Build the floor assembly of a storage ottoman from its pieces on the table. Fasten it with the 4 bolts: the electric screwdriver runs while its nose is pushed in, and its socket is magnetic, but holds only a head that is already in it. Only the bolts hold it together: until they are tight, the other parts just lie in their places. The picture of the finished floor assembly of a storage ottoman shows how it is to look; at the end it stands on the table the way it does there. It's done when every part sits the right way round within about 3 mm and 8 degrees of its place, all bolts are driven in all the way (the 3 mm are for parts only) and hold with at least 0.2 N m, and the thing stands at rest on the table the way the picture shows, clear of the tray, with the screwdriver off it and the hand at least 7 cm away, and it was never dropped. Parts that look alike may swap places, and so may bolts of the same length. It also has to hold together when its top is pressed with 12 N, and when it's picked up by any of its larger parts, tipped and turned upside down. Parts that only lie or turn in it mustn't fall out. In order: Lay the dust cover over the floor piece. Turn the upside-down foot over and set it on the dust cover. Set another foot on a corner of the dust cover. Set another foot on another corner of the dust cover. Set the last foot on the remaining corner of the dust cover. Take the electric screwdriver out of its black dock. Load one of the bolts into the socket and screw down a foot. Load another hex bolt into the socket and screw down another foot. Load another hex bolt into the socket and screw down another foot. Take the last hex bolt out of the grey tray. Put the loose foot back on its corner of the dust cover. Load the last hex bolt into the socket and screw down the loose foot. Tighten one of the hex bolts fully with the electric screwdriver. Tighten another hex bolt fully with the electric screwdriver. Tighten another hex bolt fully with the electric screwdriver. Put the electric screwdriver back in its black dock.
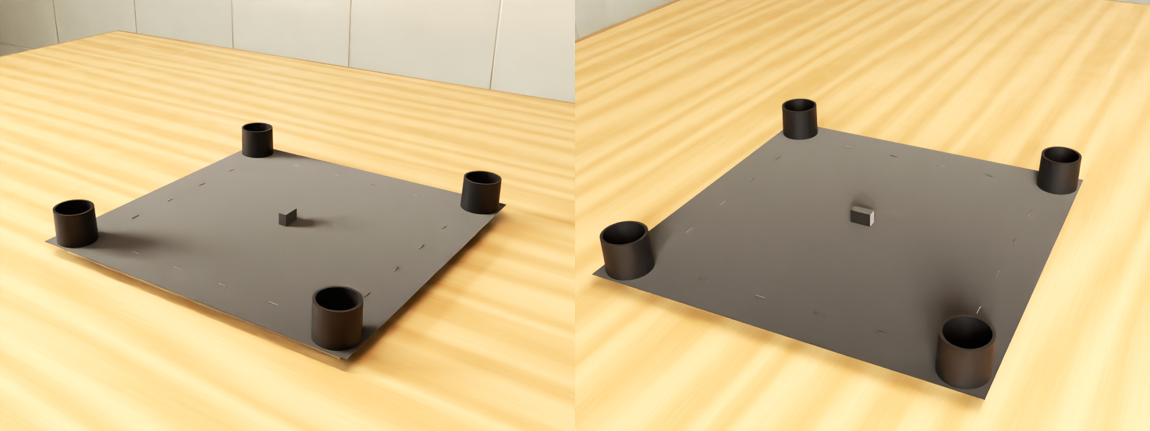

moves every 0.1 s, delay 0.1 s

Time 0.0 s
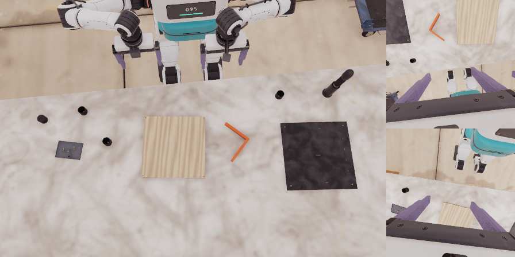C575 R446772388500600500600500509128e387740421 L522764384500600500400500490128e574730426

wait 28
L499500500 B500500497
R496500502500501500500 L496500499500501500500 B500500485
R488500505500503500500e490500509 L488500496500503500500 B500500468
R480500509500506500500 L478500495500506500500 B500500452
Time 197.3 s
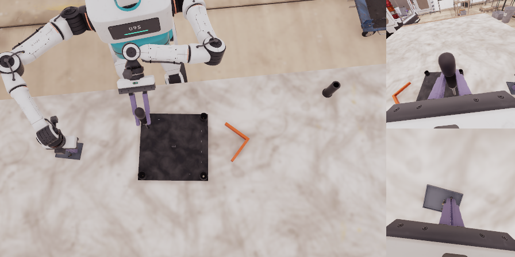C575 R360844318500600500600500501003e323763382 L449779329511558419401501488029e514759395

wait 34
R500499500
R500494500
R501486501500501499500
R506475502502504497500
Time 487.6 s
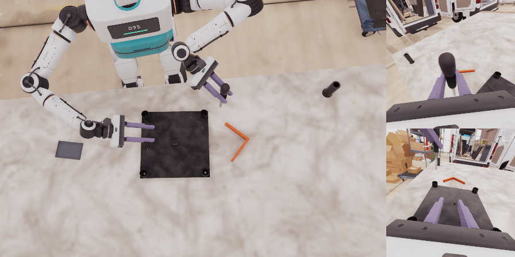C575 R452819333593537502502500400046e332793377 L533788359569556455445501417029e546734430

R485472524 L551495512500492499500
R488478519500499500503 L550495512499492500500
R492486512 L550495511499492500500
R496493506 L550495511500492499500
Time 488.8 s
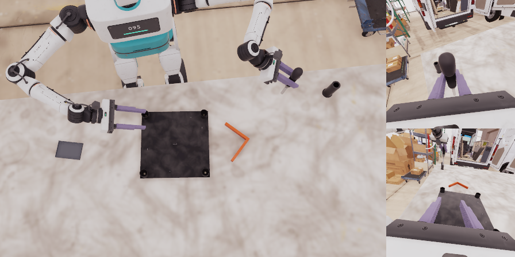C575 R445807343593538502502500400060e321785384 L601782374580556481477500403029e564754459

L551495510500492499500
L551495510499492499500
L549493510499493498500
L549492510500493499500
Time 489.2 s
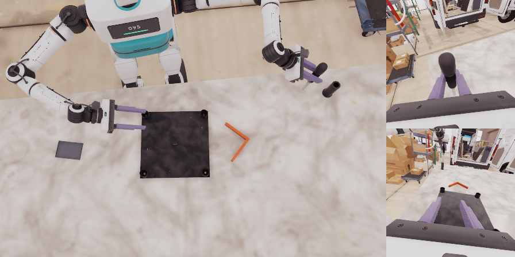C575 R445807343593538502502500400060e321785384 L624781379582556491489500401029e566757459

L549493509500493499500
L549494509499493499500
L550494510499493499500
L546497509500494499500
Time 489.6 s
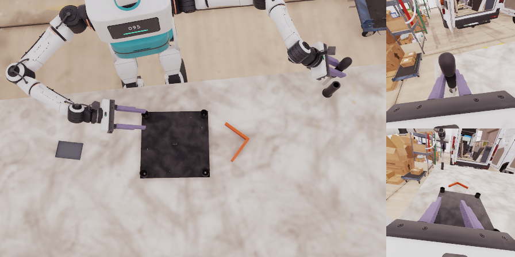C575 R445807343593538502502500400060e321785384 L647779384583556501501500400029e565756454

L539503507500495498500
L528508504499496498500
L514510500
L503507498500500499500
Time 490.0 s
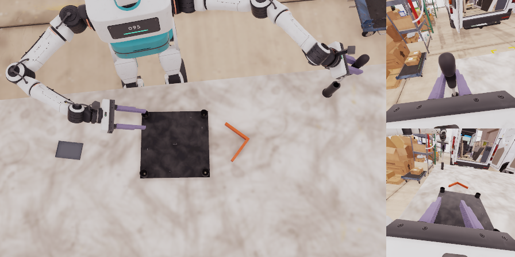C575 R445807343593538502502500400060e321785384 L662782388583556507509500400029e562756444

hold
hold
L499499499
hold
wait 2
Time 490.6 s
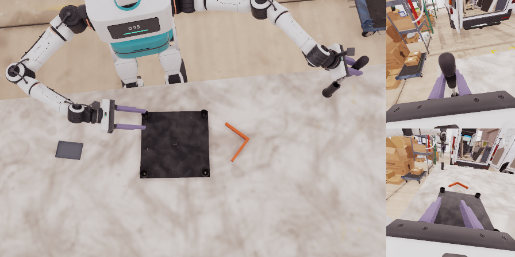C575 R445807343593538502502500400060e321785384 L662783387583555507508500400029e562757444

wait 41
L499501500
L498505500
L498510500
L499515500
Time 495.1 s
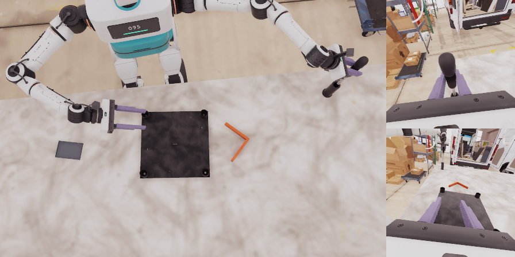C575 R445807343593538502502500400060e321785384 L662784387583555507508500400029e563757444

L499520500
L499526500
L500530500
L500531500500500501500
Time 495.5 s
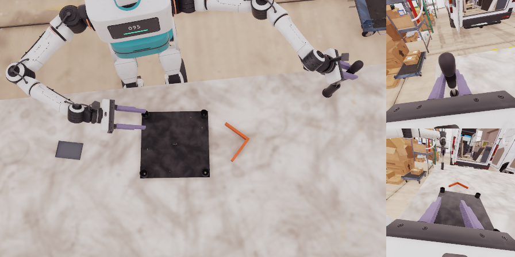C575 R445807343593538502502500400060e321785384 L662795387583555507508500400029e564762446

L499528500
L499521500
L499516501
L499512500
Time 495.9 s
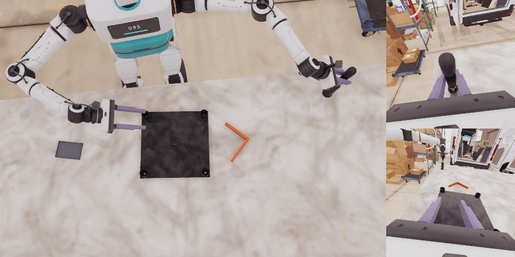C575 R445807343593538502502500400060e321785384 L662806387583555507508500400029e565765446

L499509500
L500506500
L500504500500500500529
hold
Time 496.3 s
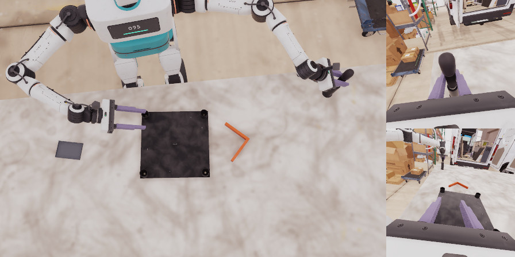C575 R445807343593538502502500400060e321785384 L662811387583555507508500400029e565766446

hold
hold
hold
hold
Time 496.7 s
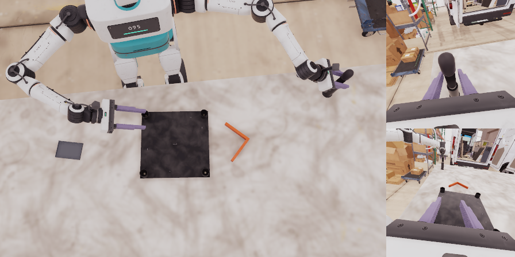C575 R445807343593538502502500400060e321785384 L662811387583555507508500400057e565766446

hold
hold
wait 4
L496500500
L491499500
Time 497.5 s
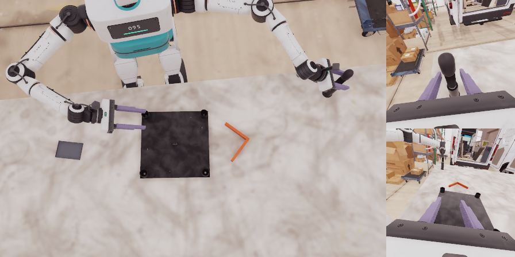C575 R445807343593538502502500400060e321785384 L661811387583556507508500400058e565766446

L482497499
L473495498
L465490497
L460486497
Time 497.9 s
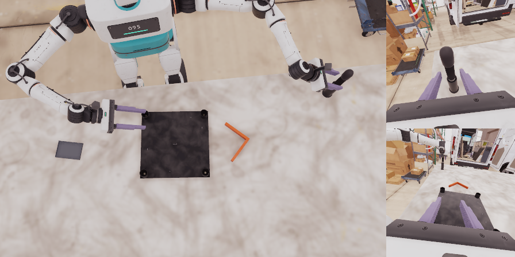C575 R445807343593538502502500400060e321785384 L650809386583555507508500400058e566765452

L462484497
L468484497
L477488499
L486492499
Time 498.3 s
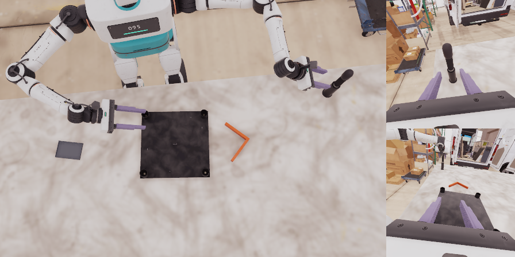C575 R445807343593538502502500400060e321785384 L637803385583555506508500400058e566764455

L494497499
L498499499
hold
hold
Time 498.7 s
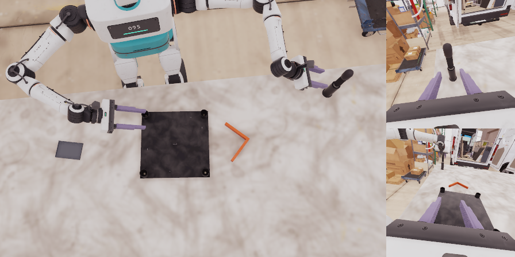C575 R445807343593538502502500400060e321785384 L634801385583555507508500400058e566764455

hold
hold
hold
hold
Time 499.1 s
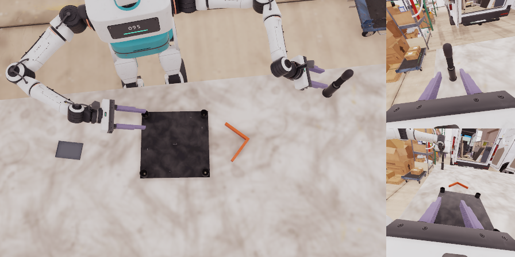C575 R445807343593538502502500400060e321785384 L634801385583555507508500400058e566764455

hold
hold
hold
hold
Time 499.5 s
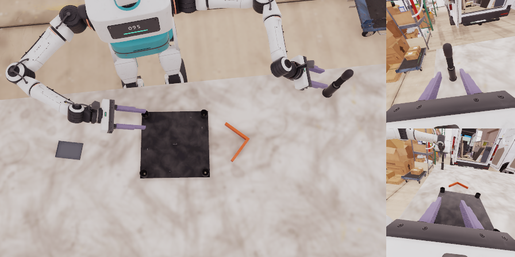C575 R445807343593538502502500400060e321785384 L634801385583555507508500400058e566764455

done
